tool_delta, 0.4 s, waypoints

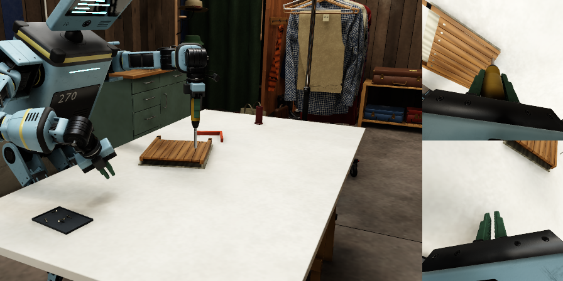R -322 488 1239, 25 81 54, 85 -45 28, 9. L -54 351 1526, 0 100 0, 23 0 -97, 34. Base. Camera 1328, 0 29 96, 100 -2 0

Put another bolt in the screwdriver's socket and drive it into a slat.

R448445458530482463501 L500500499500500500491 B500500500
